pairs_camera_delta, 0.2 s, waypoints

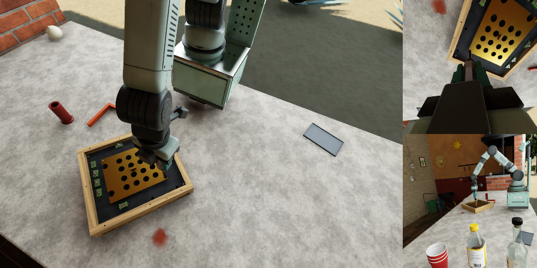R -110 75 496, -7 55 83, -88 -42 21, 29. Camera 644, 6 -54 -84

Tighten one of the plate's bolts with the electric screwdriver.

position x=-1 y=+0 z=+0 rotation rx=+0.3 ry=+0.1 rz=+0.0 grip=-29
